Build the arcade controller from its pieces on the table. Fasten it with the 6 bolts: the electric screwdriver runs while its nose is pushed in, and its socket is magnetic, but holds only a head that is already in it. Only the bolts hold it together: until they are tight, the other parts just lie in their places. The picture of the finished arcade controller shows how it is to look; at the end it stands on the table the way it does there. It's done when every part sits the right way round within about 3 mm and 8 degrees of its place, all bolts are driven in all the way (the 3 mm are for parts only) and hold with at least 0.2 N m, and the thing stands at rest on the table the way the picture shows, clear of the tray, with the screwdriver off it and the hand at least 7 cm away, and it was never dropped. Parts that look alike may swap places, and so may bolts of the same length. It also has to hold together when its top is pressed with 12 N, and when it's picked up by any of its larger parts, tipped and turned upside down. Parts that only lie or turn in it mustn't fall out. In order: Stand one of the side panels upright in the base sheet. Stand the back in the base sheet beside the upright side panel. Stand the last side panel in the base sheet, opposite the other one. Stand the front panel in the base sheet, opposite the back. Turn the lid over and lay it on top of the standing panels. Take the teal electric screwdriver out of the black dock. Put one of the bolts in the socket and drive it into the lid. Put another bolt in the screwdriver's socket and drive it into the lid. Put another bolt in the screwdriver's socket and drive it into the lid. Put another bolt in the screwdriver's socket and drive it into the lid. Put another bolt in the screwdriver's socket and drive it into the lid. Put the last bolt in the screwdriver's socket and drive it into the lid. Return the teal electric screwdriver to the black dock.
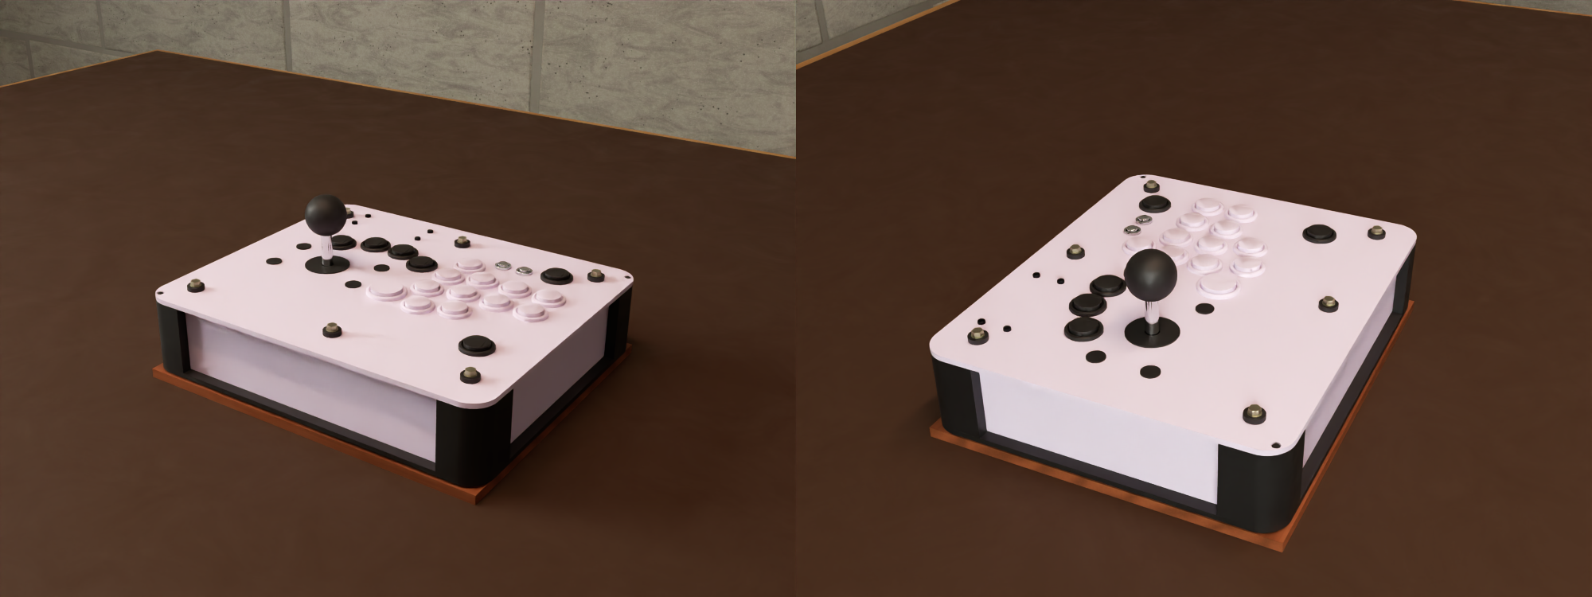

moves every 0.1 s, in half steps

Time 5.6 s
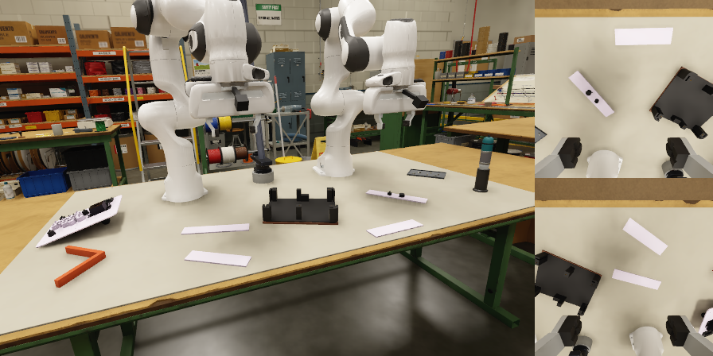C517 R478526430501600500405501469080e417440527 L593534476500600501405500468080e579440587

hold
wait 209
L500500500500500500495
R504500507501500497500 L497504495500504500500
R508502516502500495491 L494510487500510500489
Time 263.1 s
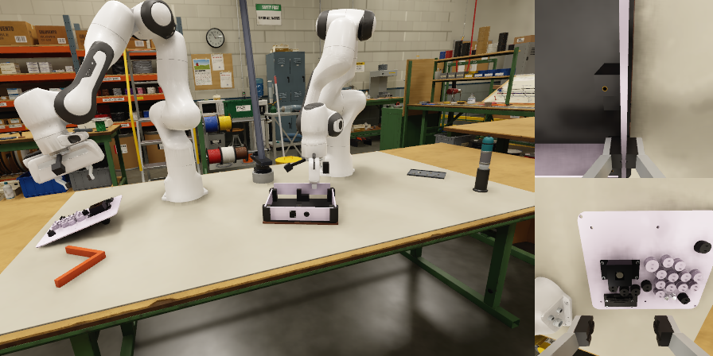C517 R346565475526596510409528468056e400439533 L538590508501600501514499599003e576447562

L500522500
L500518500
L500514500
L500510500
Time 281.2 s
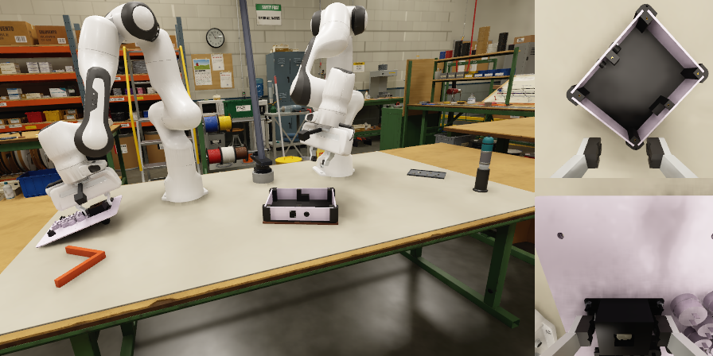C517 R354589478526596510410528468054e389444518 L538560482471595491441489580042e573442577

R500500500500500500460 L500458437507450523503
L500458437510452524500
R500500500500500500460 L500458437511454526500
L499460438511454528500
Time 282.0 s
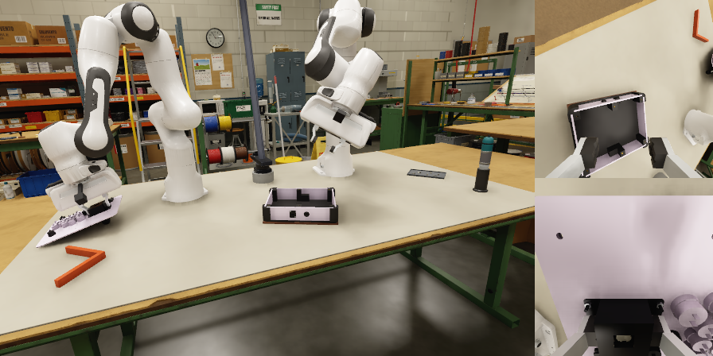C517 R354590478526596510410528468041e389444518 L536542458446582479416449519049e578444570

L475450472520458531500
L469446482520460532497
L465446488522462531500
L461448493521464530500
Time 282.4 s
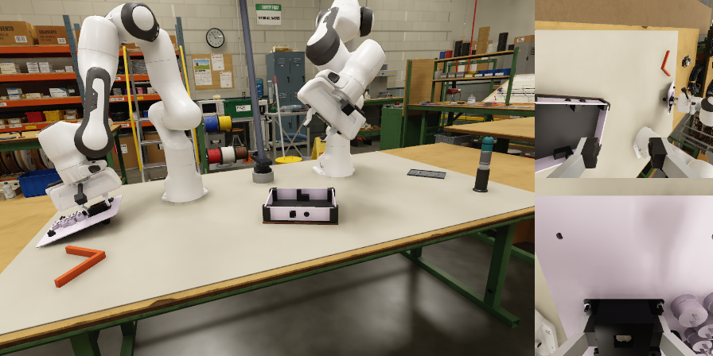C517 R354590478526596510410528468041e389444518 L529530454435572474430431484046e577443571

L462452494518470527500
L469460495516476523500
L478470495513482518500
L484480499508488512500
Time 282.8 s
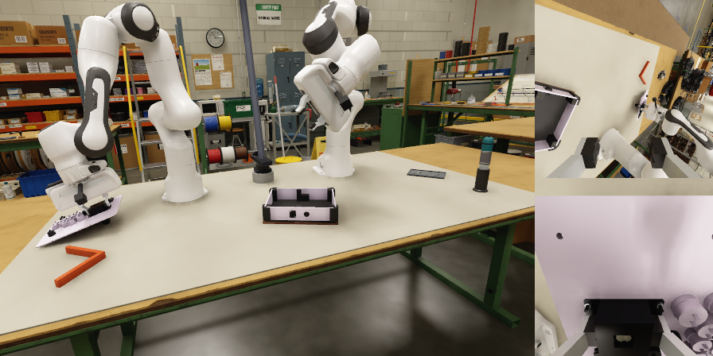C517 R354590478526596510410528468041e389444518 L523522453430564469446424465046e575442574

L491488500503494505500
hold
hold
L500500500500500500500
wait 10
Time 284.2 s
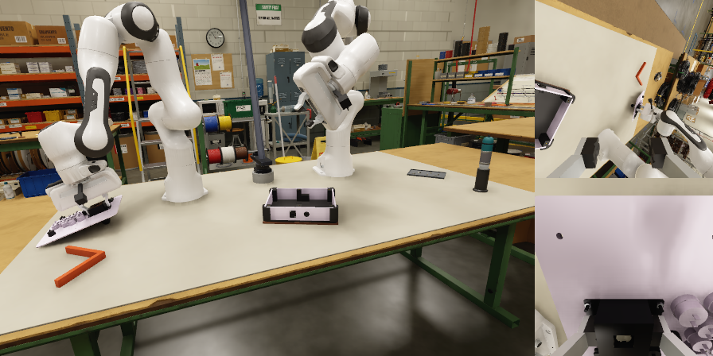C517 R354590478526596510410528468041e389444518 L522521453429563468447423463046e575442575

hold
hold
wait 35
R496492496
R491484491
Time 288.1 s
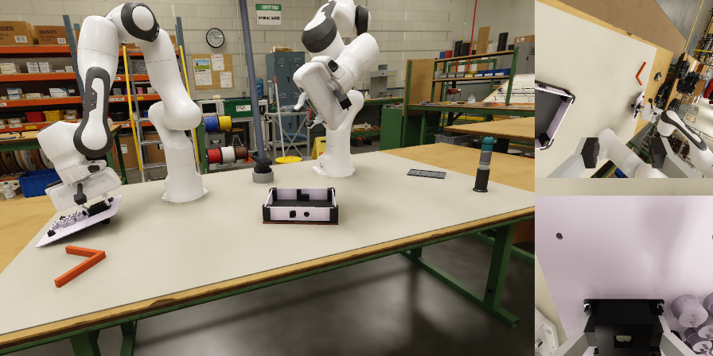C517 R354589478527596510410529468041e389444518 L522521453429563468447423463046e575442575

R480464478
R468440467
R467422456
R475414450498500501500
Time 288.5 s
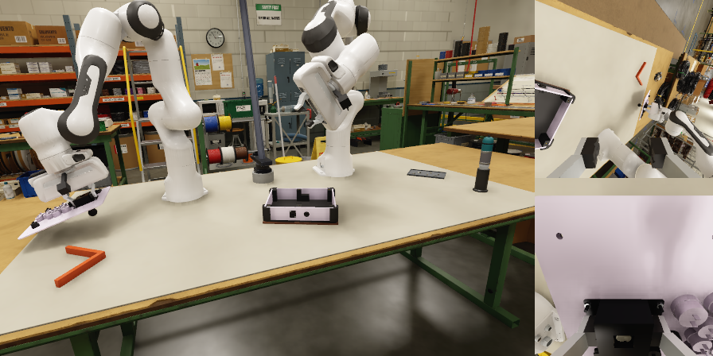C517 R348577470528596510410529468041e392442522 L522521453429563468447423463046e575442575

R507420450499498498500
R544430454500496496500
R578450464501494493500
R593466472502496490500
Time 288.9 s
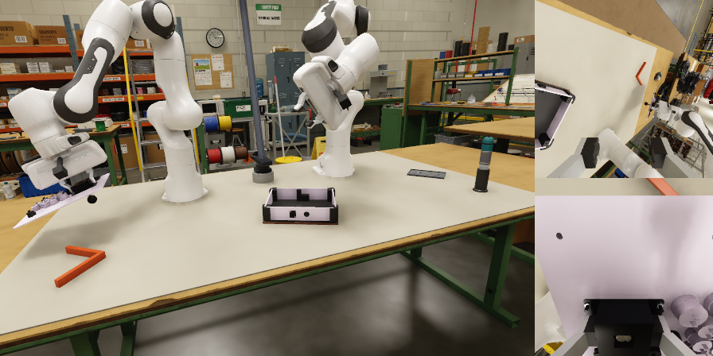C517 R359564462532594512412534466041e399440528 L522521453429563468447423463046e575442575

R599478480502496490500
R600480486501496488500e536496518
R601480488502496486500 L500500500
R602480485503496483500
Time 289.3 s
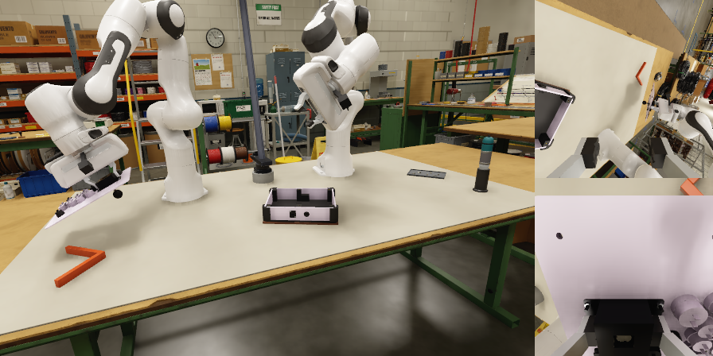C517 R381560458541590515417544465041e406439532 L522521453429563468447423463046e575442575

R604480484505496482500
R604482484505496479500
R605482486505496478500
R603482487505498475500
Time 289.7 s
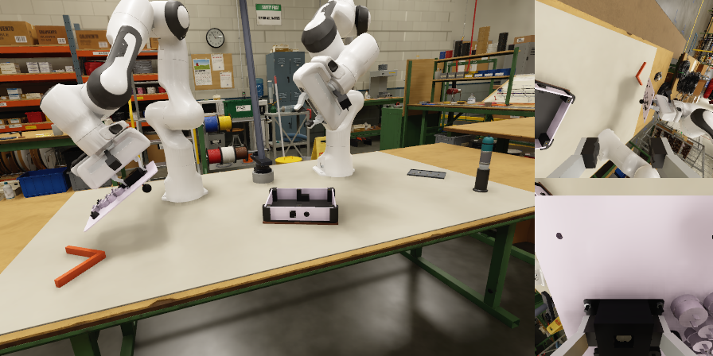C517 R403557455555581520426558464041e408439533 L522521453429563468447423463046e575442575

R603480487506498472500
R601482488507498470500
R601482488506498468500
R601482488506498468500
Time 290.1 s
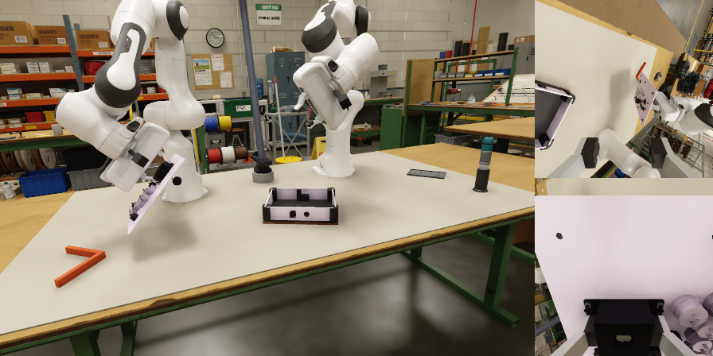C517 R425553453571566525442575467041e408440529 L522521453430564468447423463046e575442575

R602482485507498465500
R601480483509500464500
R601480483510500462500
R600478482511500459500
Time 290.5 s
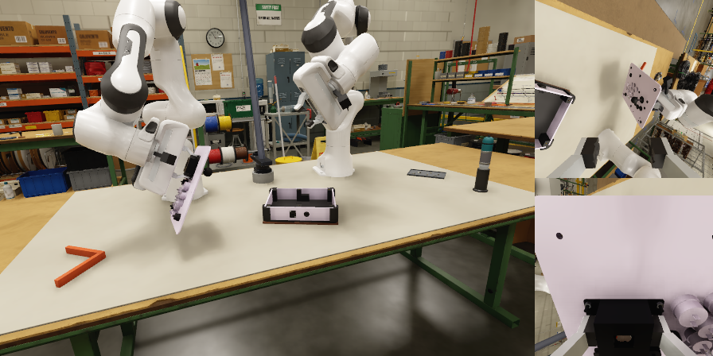C517 R447550449585542530466589471041e407441520 L522521453430564468447423463046e575442575

R600480482512500456500
R603482483511502454500
R604480484511502454500
R601478483513502454500e491536427
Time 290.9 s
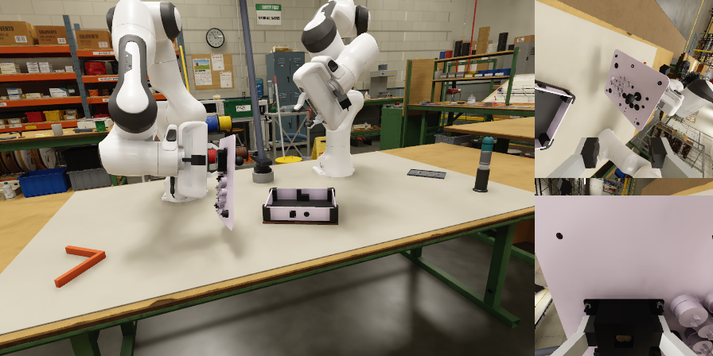C517 R469546446594510533497598479041e407446505 L522521453430564468447423463046e575442575

R598476483514502451500
R597476483514502451500
R594476487514502455500
R589476491512502461500
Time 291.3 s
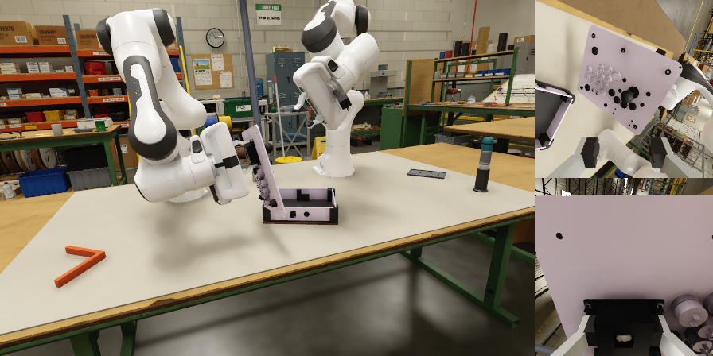C517 R490541443591475532530595488041e406456490 L522521453430564468447423463046e575442575

R574472501508502471500
R556468510505502484500
R537470511
R521480507
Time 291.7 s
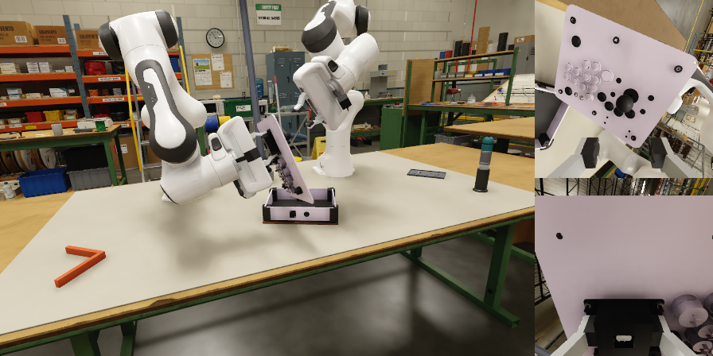C517 R501535444589466531539592490041e409459486 L522521453429563468447423463046e575442575

R511490504
R504496503
hold
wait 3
R500498500501500497500
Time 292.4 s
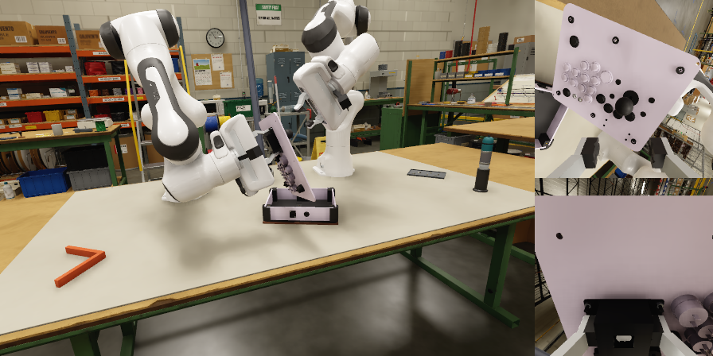C517 R502535445589466530539592490041e409458487 L522521453429563468447423463046e575442575

hold
hold
hold
L497502499
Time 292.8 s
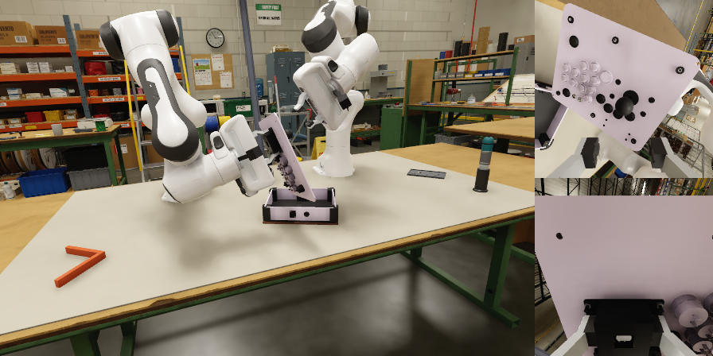C517 R501535445589465530539592491041e409458487 L522521453429563468447423463046e575442575

L491508495
L482518491501500502497
L470530484501500502507
L464534482499500503500e519518453
